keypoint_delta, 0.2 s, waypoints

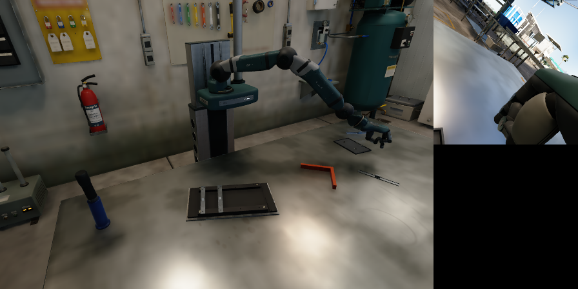R 725 542 938, 31 94 -16, 84 -35 -41, 0, tips 21 44 80, 18 47 124, 6 44 74. Base. Camera 600, -2 47 88, 100 5 0

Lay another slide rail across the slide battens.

R508501546496502506497503508t500500500i500501500m500500500 B500500500
